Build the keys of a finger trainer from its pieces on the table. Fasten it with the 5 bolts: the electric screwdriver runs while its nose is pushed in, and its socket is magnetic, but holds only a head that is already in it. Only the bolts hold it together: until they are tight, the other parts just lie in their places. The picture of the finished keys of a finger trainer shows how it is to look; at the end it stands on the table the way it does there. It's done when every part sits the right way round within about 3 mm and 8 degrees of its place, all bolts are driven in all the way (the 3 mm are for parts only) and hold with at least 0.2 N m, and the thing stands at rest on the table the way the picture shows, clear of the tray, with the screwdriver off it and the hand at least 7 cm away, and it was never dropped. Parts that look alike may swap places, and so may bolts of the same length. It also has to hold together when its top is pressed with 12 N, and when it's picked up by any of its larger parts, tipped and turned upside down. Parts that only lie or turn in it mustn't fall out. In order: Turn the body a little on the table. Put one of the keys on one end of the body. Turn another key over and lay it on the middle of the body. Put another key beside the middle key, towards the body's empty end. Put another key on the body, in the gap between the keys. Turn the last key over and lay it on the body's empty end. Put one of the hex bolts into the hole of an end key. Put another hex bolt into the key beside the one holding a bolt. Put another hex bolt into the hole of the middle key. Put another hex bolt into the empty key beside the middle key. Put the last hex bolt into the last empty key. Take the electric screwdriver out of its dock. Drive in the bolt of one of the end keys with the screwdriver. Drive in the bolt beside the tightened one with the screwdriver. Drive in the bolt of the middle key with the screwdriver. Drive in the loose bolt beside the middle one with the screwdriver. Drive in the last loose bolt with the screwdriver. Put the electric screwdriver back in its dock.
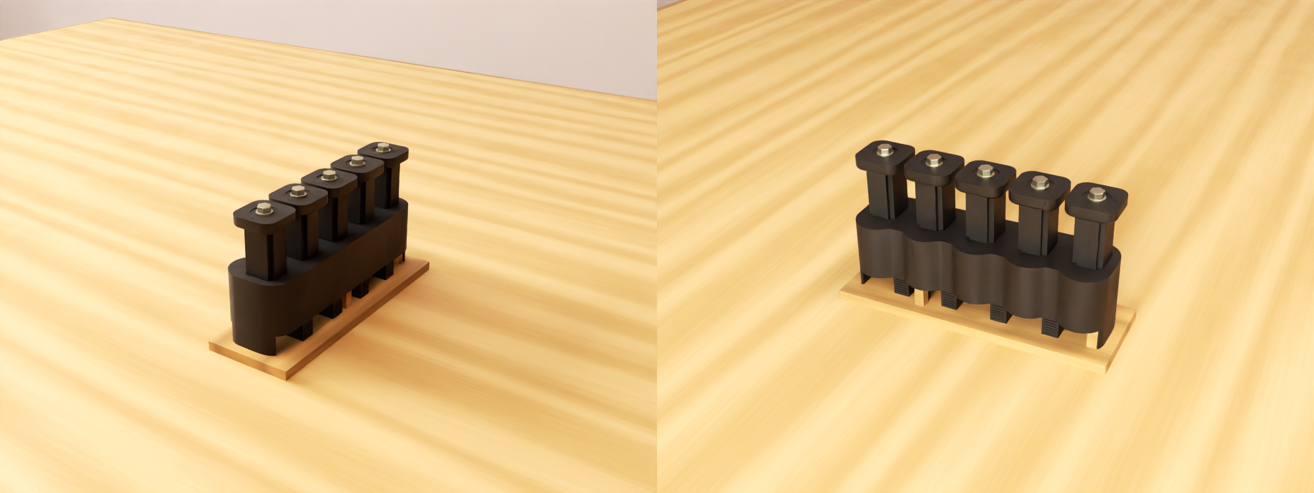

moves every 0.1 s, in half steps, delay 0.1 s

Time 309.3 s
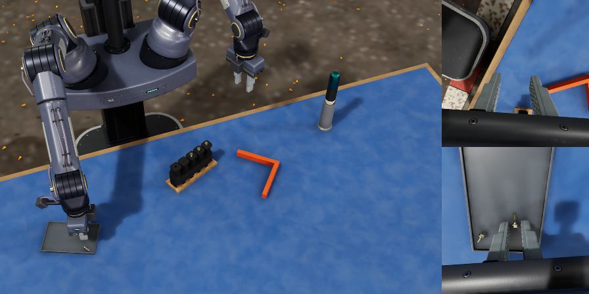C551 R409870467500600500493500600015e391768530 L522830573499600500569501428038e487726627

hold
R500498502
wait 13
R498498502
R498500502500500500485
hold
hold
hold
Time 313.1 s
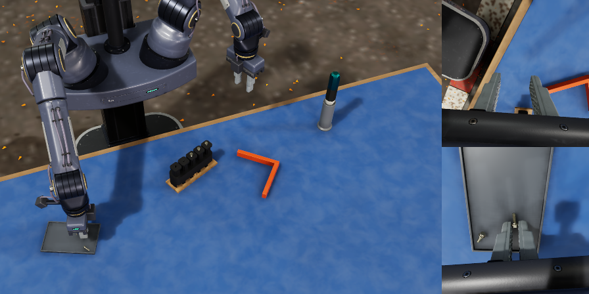C551 R408869468500600500493500600008e391767531 L522830573499600500569501428038e487726627

R522448526500500498500
R535444541500500494500
R549450554501502486500
R557458562500502476500
R561466563501502466500
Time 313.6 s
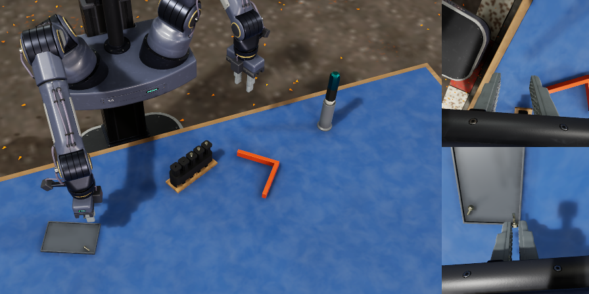C551 R416858475505600500493500600008e391757538 L522830573499600500569501428038e487726627

R565472563502502456500
R567472563502504450500
R570470567502504446500
R570470567502504446500
R567470565502502446500
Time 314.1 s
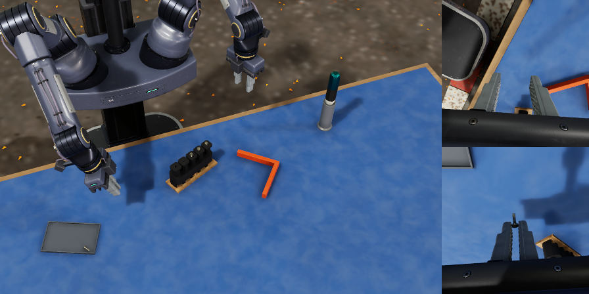C551 R434850492542591500496501600008e377748544 L522830573499600500569501428038e487726626

R569470565504502446500
R571472564504502446500
R573474562504502448500e415564465
R573480558502502454500
R570484548501502460500
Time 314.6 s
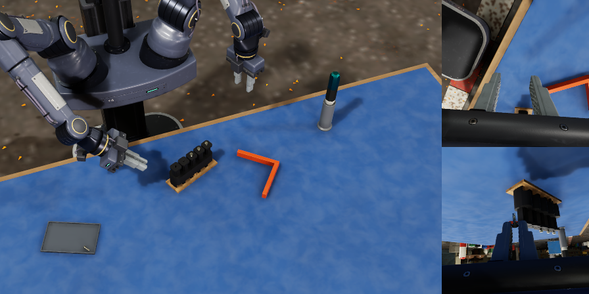C551 R455843510581559501499500600008e354759539 L522830573499600500569501428038e487726626

R561494537502502472500
R548502520501502482500
R533506509
R520508504
R508504501500500500500
